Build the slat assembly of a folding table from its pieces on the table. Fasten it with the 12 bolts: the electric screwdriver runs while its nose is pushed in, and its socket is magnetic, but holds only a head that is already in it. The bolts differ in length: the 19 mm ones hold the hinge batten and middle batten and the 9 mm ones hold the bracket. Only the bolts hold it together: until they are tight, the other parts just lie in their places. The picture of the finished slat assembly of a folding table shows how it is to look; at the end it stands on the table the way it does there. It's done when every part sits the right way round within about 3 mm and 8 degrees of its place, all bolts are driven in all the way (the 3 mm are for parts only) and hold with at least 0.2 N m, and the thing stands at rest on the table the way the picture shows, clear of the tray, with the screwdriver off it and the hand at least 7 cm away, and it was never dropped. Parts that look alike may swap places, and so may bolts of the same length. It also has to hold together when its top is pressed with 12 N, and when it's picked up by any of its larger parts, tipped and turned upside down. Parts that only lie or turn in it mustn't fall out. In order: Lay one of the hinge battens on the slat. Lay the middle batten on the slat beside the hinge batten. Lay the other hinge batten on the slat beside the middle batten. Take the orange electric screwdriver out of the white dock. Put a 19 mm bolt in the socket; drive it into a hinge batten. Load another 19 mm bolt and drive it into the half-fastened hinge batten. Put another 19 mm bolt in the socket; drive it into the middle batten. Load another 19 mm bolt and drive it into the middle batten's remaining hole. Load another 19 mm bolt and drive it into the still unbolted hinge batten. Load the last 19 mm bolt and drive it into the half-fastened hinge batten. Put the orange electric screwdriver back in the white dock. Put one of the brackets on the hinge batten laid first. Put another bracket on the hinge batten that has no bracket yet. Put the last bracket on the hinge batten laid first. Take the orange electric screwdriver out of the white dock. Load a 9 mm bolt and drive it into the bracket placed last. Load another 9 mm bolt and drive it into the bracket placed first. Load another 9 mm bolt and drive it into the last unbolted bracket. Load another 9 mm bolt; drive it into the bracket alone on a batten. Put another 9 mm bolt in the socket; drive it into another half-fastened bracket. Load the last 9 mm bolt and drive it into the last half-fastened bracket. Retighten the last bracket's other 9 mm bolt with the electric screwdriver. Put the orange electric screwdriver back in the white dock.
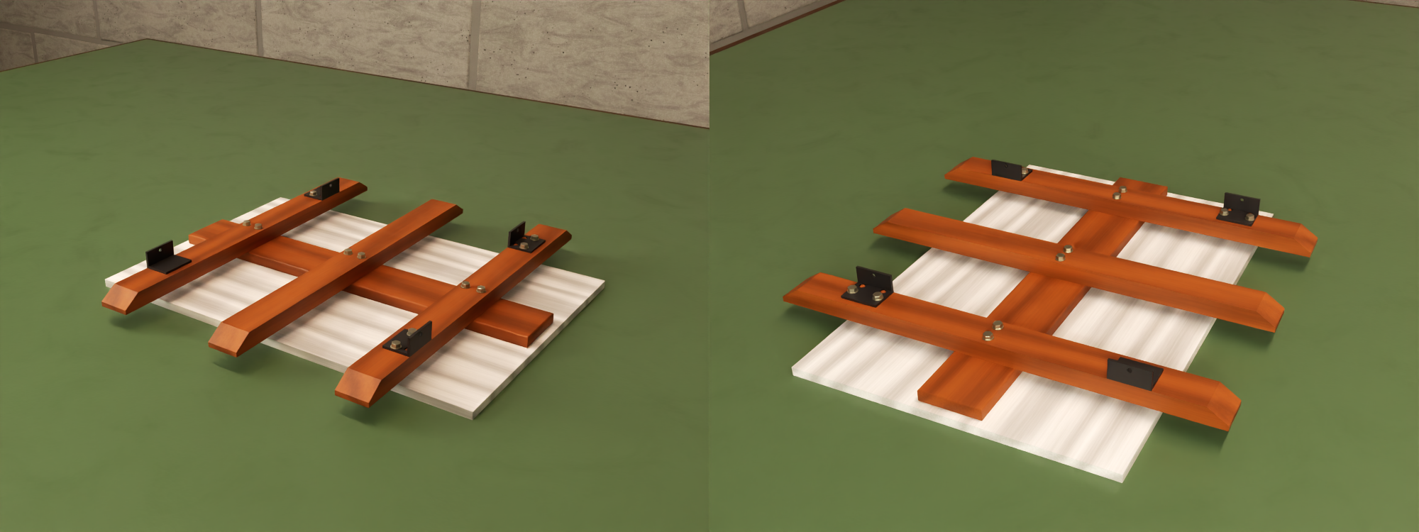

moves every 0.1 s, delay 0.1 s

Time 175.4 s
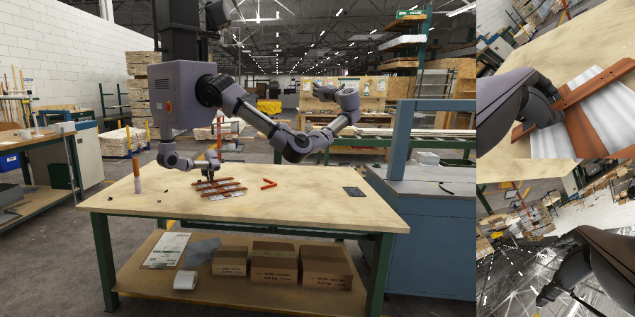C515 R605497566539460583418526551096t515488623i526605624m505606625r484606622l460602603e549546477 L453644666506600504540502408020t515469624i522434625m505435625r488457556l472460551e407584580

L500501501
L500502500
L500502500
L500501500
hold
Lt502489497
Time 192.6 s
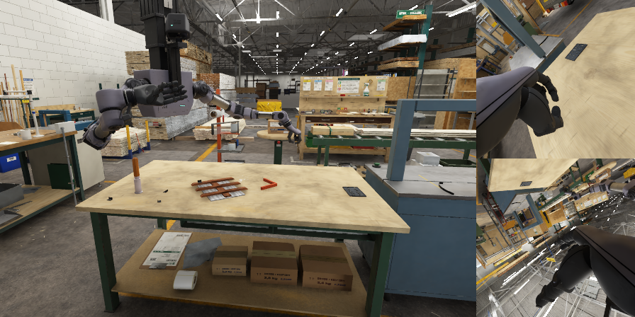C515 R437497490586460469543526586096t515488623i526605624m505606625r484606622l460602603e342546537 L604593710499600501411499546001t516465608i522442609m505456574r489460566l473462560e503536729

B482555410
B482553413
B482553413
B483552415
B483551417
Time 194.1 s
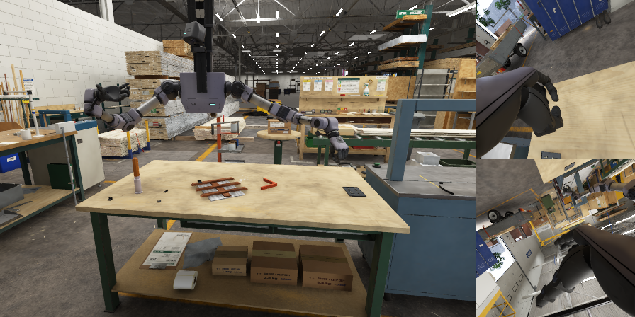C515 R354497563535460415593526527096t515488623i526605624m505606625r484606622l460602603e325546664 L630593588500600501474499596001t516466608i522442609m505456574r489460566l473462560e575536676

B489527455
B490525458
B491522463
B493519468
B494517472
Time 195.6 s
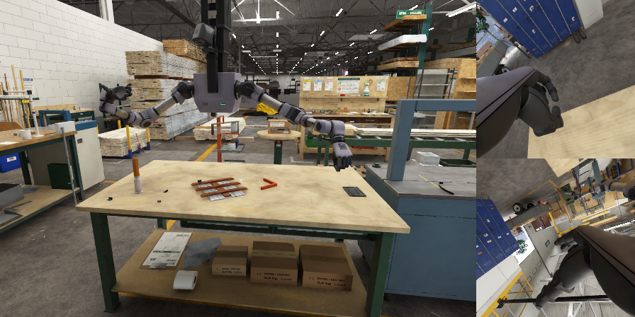C515 R344497593514460409596526504096t515488623i526605624m505606625r484606622l460602603e340546699 L618593553500600500497500600001t516466608i522442609m505456574r489460566l473462560e585536651

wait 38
R499502502501500500500
R494511508504499500500
R489521515507498501500
R484532522511496501500
R484538526513495501500
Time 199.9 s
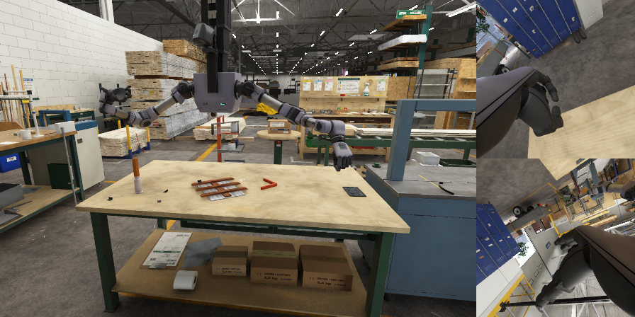C515 R342501596516465408596526506096t515488623i526605624m505606625r484606622l460602603e338545703 L618593553500600500497500600001t516466608i522442609m505456574r489460566l473462560e585536651

R483540529514495501500
R484539532514495501500
R484536534515494500500
R485532536516494500500
R485528538517493500500
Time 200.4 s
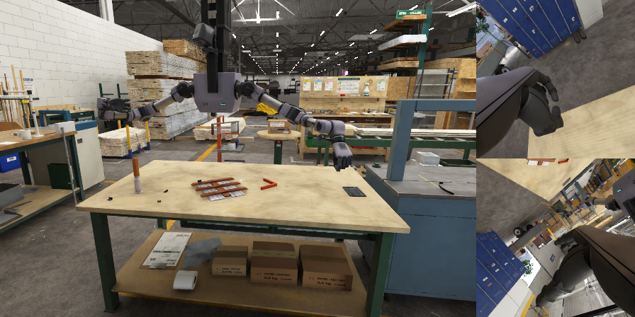C515 R334521611525488404595524521096t515488623i526605624m505606625r484606622l460602603e333538720 L618593553500600500497500600001t516466608i522442609m505456574r489460566l473462560e585536651

R486528539516494499500
R492533531514496497500
R500541522511499495500
R506547516509501494500
R509551516508502493500
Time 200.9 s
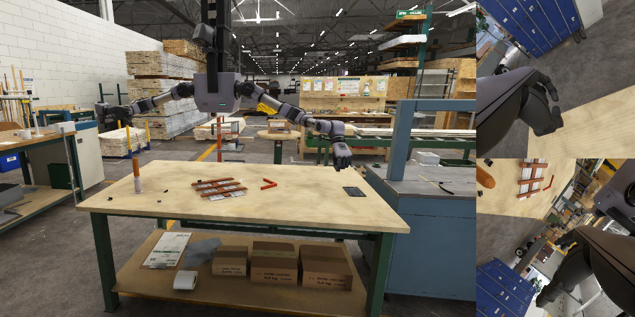C515 R329538628532511406593514534096t515488623i526605624m505606625r484606622l460602603e330528731 L618593553500600500497500600001t516466608i522442609m505456574r489460566l473462560e585536651

R510550517508503493500
R510547518508504494500
R511546518508504494500
R512548520508503494500
R513546521508503495500
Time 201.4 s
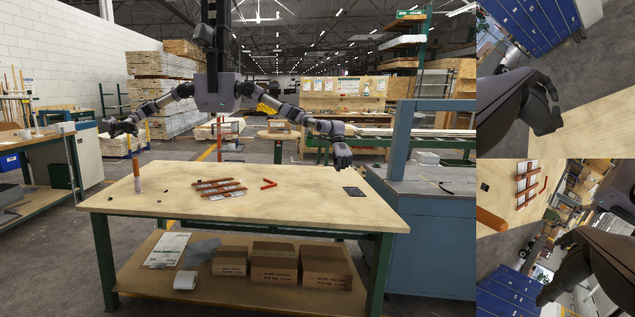C515 R333564636529520406596498529096t515488623i526605624m505606625r484606622l460602603e335535739 L618593553500600500497500600001t516466608i522442609m505456574r489460566l473462560e585536651

R514546524508504495500
R514544526508504495500
R515544527508504494500
R516542528508504495500
R515540525506506497500
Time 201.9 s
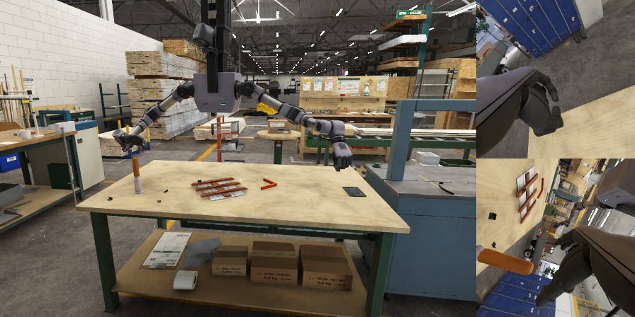C515 R340588649525530408597485522096t515488623i526605624m505606625r484606622l460602603e343543747 L618593553500600500497500600001t516466608i522442609m505456574r489460566l473462560e585536651

R513542513501510502500
R512545498495515508500
R512545486491519514500
R512544481490520518500
R510537482492518517500
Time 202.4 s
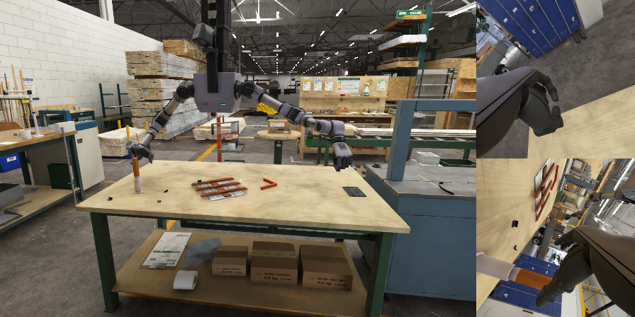C515 R346610652503528404600492501096t515488623i526605624m505606625r484606622l460602603e357555753 L618593553500600500497500600001t516466608i522442609m505456574r489460566l473462560e585536651

R509530484495515514500
R505516491498508508500
hold
hold
hold
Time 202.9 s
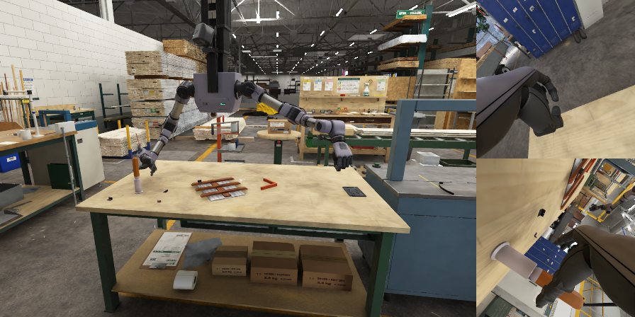C515 R349621646479518404598511481096t515488623i526605624m505606625r484606622l460602603e370565753 L618593553500600500497500600001t516466608i522442609m505456574r489460566l473462560e585536651

R501500500
hold
hold
hold
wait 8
R497500494500501500500
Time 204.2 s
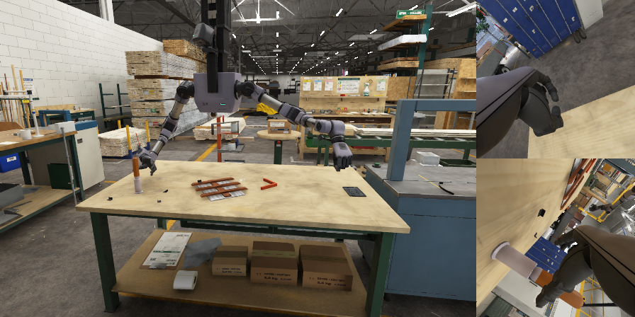C515 R349621646480518404598511481096t515488623i526605624m505606625r484606622l460602603e370565753 L618593553500600500497500600001t516466608i522442609m505456574r489460566l473462560e585536651

R492501484
R488501473
R486501464
R487501463
R488502464
